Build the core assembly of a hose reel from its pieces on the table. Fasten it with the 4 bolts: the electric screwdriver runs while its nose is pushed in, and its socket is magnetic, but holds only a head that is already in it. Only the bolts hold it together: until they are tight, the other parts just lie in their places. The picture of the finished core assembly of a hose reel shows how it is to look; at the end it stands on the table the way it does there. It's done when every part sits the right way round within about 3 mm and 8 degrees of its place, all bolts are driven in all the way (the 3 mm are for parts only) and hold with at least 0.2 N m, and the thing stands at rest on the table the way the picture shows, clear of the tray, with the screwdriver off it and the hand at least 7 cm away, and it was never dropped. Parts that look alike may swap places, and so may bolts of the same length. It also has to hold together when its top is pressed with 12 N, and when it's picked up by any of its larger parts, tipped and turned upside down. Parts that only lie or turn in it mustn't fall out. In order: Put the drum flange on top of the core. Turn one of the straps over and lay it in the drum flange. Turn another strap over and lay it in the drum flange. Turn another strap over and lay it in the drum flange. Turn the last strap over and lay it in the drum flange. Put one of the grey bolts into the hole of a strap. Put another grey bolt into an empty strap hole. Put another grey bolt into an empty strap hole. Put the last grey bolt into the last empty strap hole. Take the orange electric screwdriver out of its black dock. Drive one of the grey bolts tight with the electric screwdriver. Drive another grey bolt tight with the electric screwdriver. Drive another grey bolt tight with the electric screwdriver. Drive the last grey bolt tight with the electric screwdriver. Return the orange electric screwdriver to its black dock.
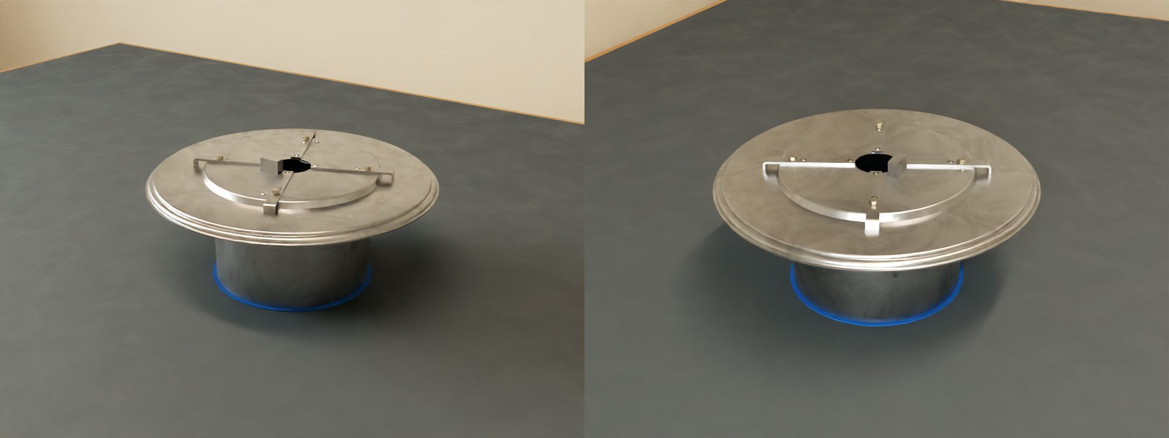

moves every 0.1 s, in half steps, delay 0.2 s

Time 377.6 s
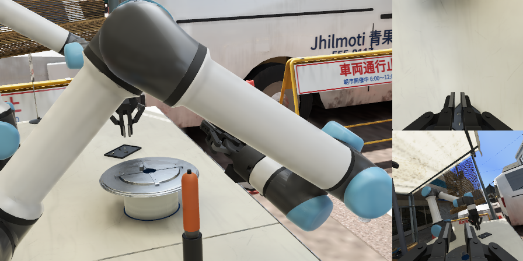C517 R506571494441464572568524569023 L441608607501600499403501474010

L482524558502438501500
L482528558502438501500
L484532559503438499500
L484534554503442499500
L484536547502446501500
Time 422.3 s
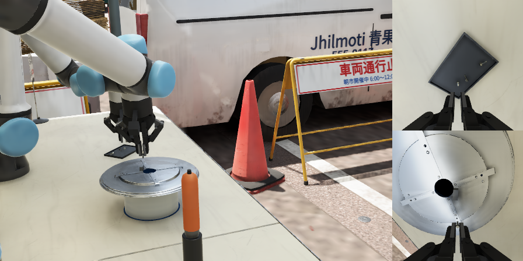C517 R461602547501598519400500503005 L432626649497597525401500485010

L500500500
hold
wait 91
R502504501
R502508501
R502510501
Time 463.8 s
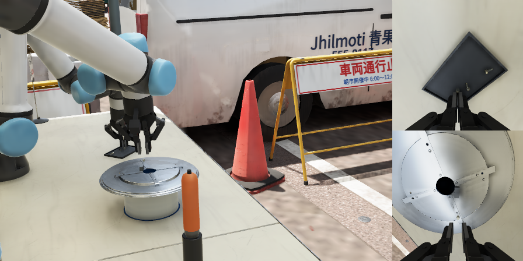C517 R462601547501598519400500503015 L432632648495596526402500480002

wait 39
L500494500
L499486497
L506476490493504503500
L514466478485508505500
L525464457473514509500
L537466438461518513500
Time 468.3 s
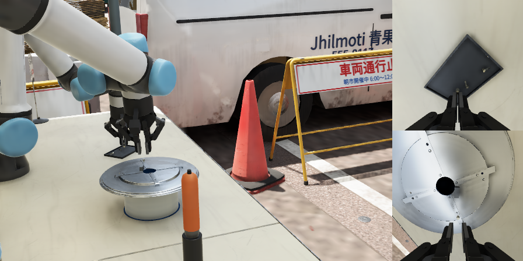C517 R462601547501598519400500503015 L432629647495597524402499482002

R501494503 L542470423450520515500
R503488507502502501500 L543472411443522516500
R504480524507506504500 L545472410443520516500
R505476544512512508500 L547472416443516516500
R507478566515516510500 L547472416438512515500
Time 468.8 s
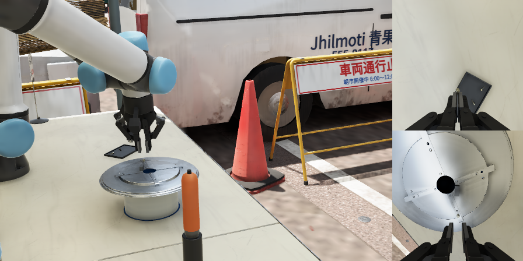C517 R462600548501598520400500504015 L442620630485598490401485502002

R510482585521520511500 L549470412436508514500
R508484595525524513500 L547472411436504514500
R505486596525524513500 L544476416438500515500
R505498581520518510500 L543478421441496515500
R505510560515512507500 L543478425446494513500
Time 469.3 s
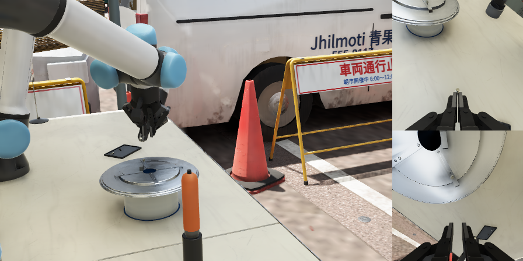C517 R464594567496594535403489519015 L455612606470577444405480523002

R502514537510508504500 L534482443459494512500
R503514518 L521488464473494509500
R501508506 L508494484
L502498494494498501500
L500500500
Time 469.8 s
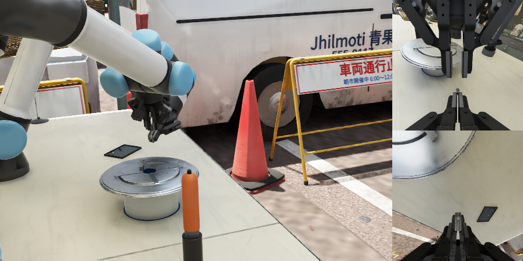C517 R464596582495589545406481528015 L464606588466545417406480528002

hold
hold
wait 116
R499504502
R501508503
R500514504
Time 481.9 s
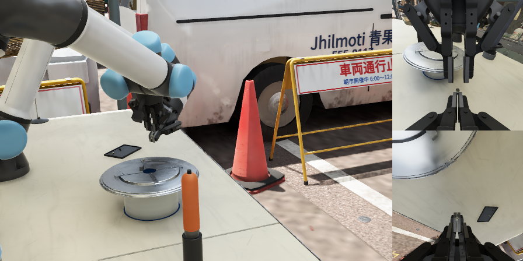C517 R464596582495589545406481528015 L464606588466543416406481528002

R500518507
R499520509
R499516509
R498510506
R500506504
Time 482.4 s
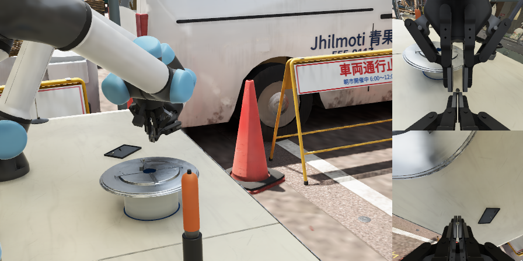C517 R464600584495589545406481528015 L464606588466543416406481528002

hold
hold
R500500500500500500485
hold
hold
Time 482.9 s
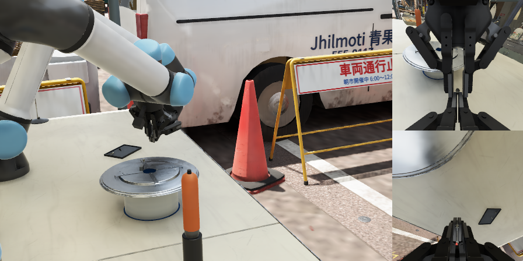C517 R464602585495589545406481528015 L464606588466543416406481528002

hold
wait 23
L501500498500500500514
L501500498500500500508
hold
hold
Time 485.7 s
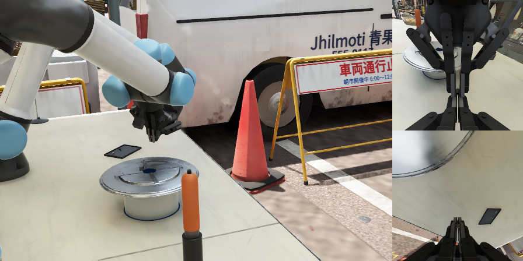C517 R464601584495589545406481528006 L464606588466543416406481528005

L500498500
R501496498 L502498508
R501490491500502500500 L502500515499502497500
R507482474498510499500 L499502528500506488500
R516476453494520498500 L495504537501512477500
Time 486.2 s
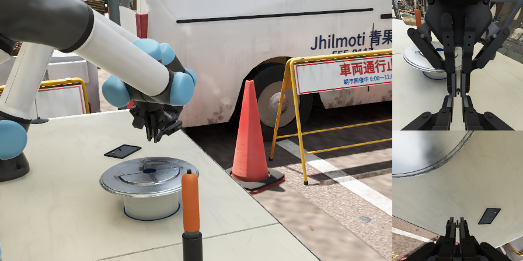C517 R464601584495589545406481528006 L465606588466543416406481528014

R525478435488534497500 L487506539499518464500
R532484421487544494500 L478510538500526452496
R536494409487552491500 L473514539503532447500
R540500400485560490500 L470518540505536444500
R538498399488560490500 L469518542505536444500
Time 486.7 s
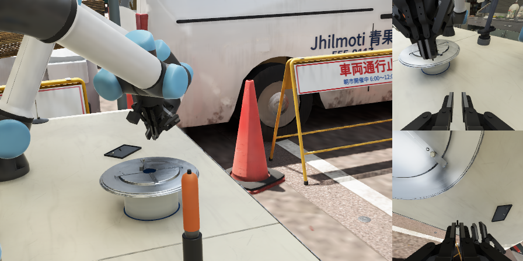C517 R469596570508591540415485551005 L462608598467551421409506541011

R532496404490556486500 L470516540506538447500
R529502414492552486500 L470514540509540449500
R527510427494546487500 L468514539510540452500
R521520449496534491500 L470512540510542454500
R512528467497522493500 L471514541512546455500
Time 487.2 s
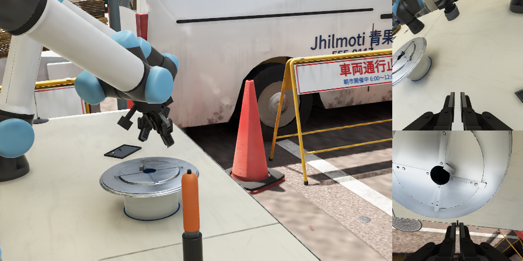C517 R479596544533592521452497588005 L453612609473570434443544570010

R506526483 L471514538515546458500
R503518495 L468514539516546460500
R500510500 L471514538518550461500
L474514538518550464500
L474512538520550468500
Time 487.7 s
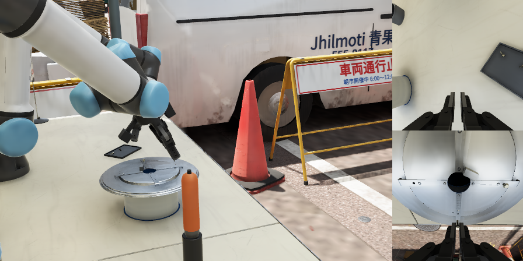C517 R482601536541590513468501595006 L445616620482586452497548588010

R500500500500502500500 L473512539522554469500
L470512540524556473500
L469514542528558475500
L470514540527556479500
L472516537527552484500
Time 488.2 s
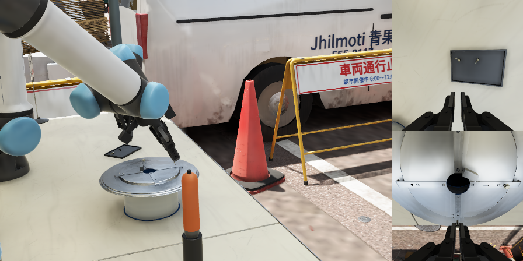C517 R482602536541590513469501595006 L437620631492597476553524581010

L479522529522540488500
L486526517516526494500
L492526509509516496500
L498522503
hold
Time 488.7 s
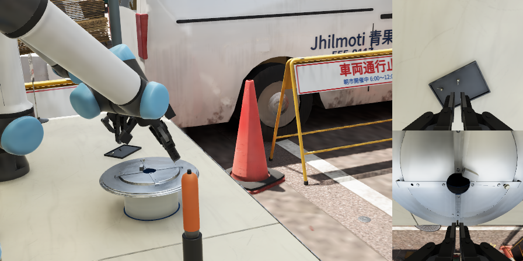C517 R482602536541590513469501595006 L431625640500600499584501554010

hold
hold
hold
L500502500
hold
hold
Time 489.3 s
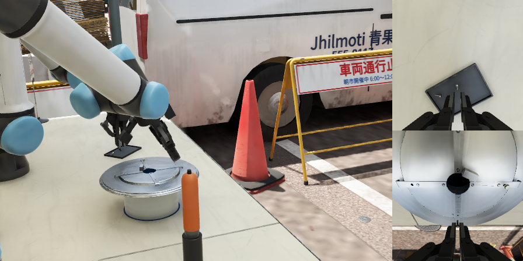C517 R482602536541590513469501595006 L430628640501600500586499552010

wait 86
R498504499
R496508500
R497510501
R500508500
R500506500
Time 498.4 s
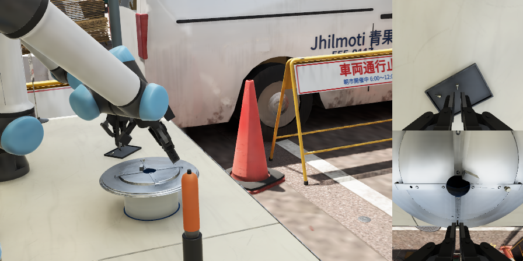C517 R482603536541590513469501595006 L430628640501600500586499552010

R500504500
R500504500
R502504501
hold
R502500501
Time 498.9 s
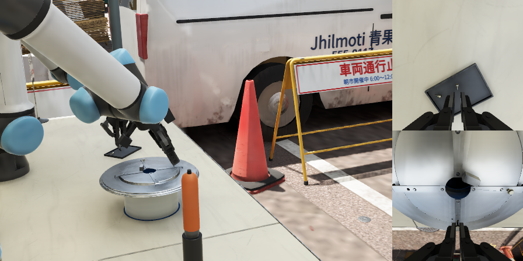C517 R482604536541590513469501595005 L430628640501600500586499552010

hold
R499500502
R497500501
hold
R499500497
hold
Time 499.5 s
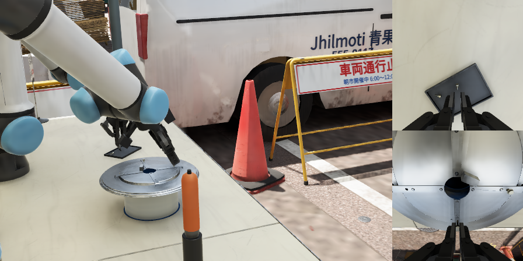C517 R482605536541590513469501595005 L430628640501600500586499552010

R501500498
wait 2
R500502500
hold
R500504500
R500506500
R500506500
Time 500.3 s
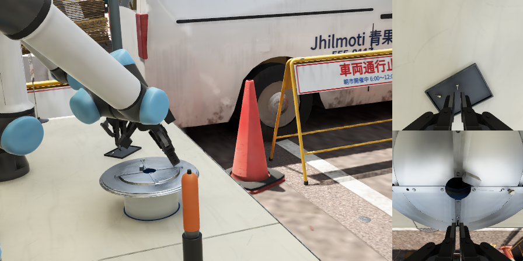C517 R482605536541590513469501595005 L430628640501600500586499552010

hold
hold
hold
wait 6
R500500500500500500514
R500500500500500500509
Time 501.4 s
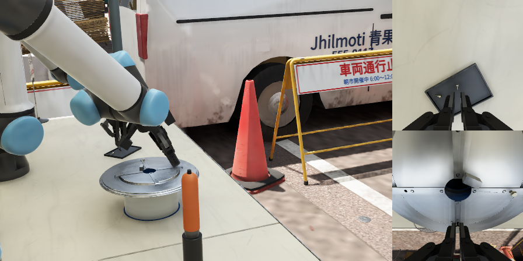C517 R482606536541590513469501595005 L430628640501600500586499552010

hold
R501498498
R503492499
R500486500
R500482500
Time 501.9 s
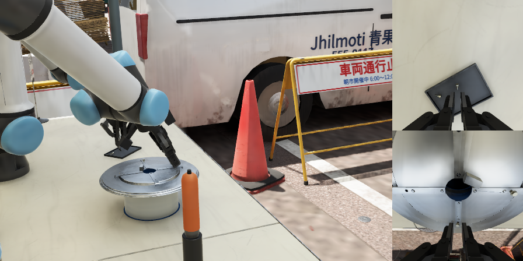C517 R482605536541590513469501595015 L430628640501600500586499552010

R500482500
R500486500
R500490500
hold
R500500500
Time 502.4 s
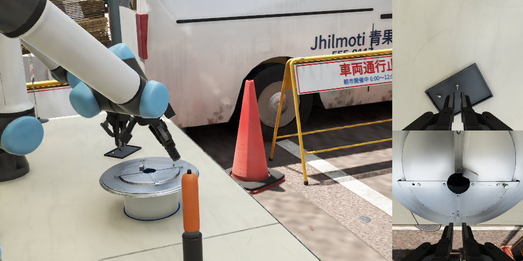C517 R482601536541590513469501595015 L430628640501600500586499552010

hold
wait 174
L498504499502502501500
L498510499502506501500
L498512499500506500500
L500512500500506500500
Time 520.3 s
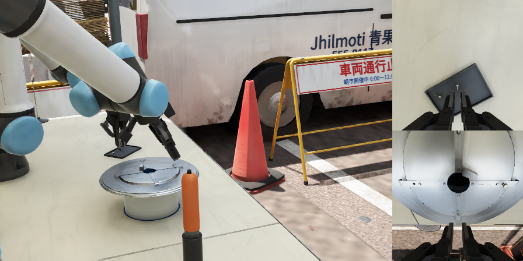C517 R482601536541590513469501595015 L430628640500600501586499551010

L500510500500504500500
L500508500
hold
L502504501
hold
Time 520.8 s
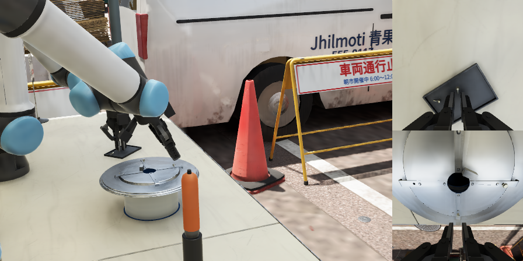C517 R482601536541590513469501595015 L430631640500600501588499548010

L500502500
L500504500
L499506502
hold
L500500500
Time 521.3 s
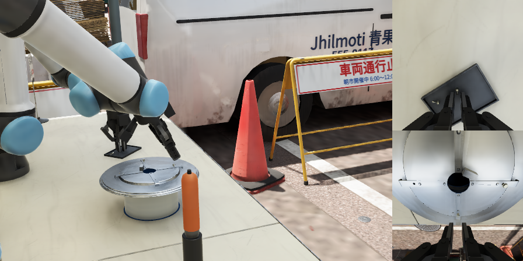C517 R482601536541590513469501595015 L430632640500600501588499548010

hold
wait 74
L500500500500500500490
L499500502
hold
hold
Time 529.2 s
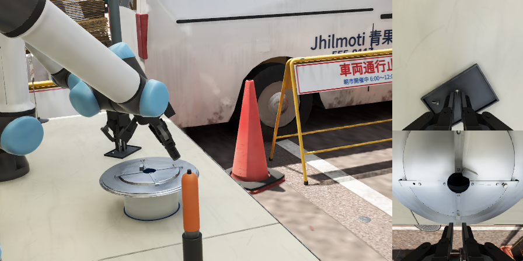C517 R482601536541590513469501595015 L430632640500600501588500548003

hold
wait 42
L500498500
L501490498
L503478495499498502500
L509466482497488505500
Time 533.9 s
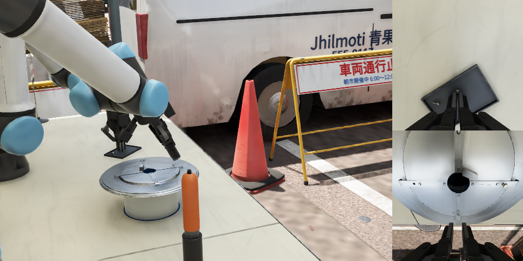C517 R482601536541590513469501595015 L430632641500600501588499548002

L519458467496476510500
L533452445494460517500
R500498500 L542450427492448523500
R499492502 L543454421496444528500
R494484506504500498500 L543458421500444531500
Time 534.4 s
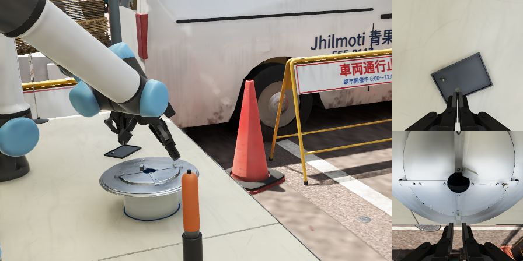C517 R482601536541590513469501595015 L435622633493600498577507563002

R483476520510500492500 L542458420506444532500
R471468534516500486500 L540458419511444531500
R456464550526500481500 L539458420516448531500
R442464565534498477500 L542458420520450532500
R435464572539498475500 L543458418526450531500
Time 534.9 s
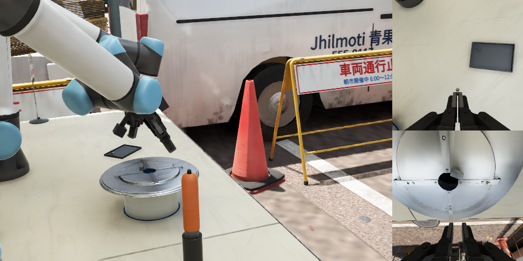C517 R479596540546587518469496595015 L446610611470595492531517594002

R433466571543500477500 L542458415530452531500
R441470567542500482500 L546460413537454531500
R456476562537498486500 L547462416543456530500
R474486552528498489500 L544462424543460525500
R490498538519500493500 L537464438536468521500
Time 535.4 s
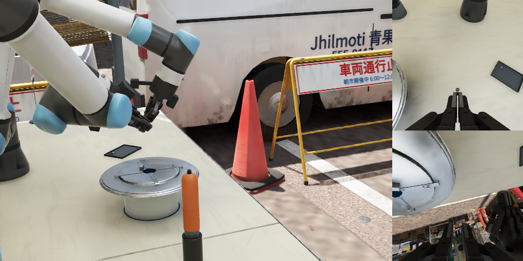C517 R462586558561564546466469589015 L458598589448585498484492598002

R501506524 L528474456528478516500
R508506514504498498500 L516486475518486509500
L508496488508492505500
R502502501
hold
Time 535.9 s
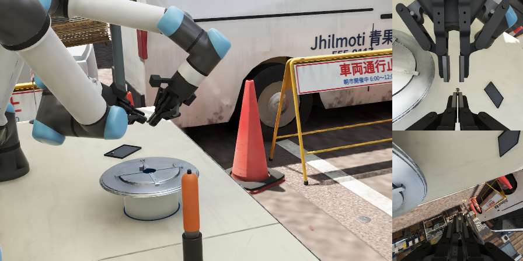C517 R459585567564554555463459583015 L467590574434575508463459584002

hold
hold
hold
hold
hold
hold
R500500500
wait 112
R503502502
R507504504
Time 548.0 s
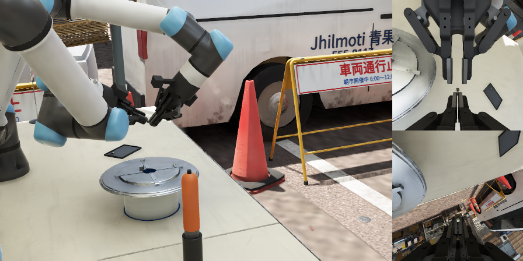C517 R459585567564553555463458583015 L467590574433574507463458583002

R509506508
R512508510
R512508510
R509506508
R506504506
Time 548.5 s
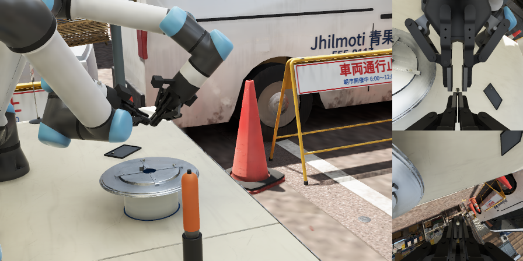C517 R462587569564553555463459583015 L467590574433574507463458583002

R504504505
hold
hold
R500500500500500500485
hold
hold
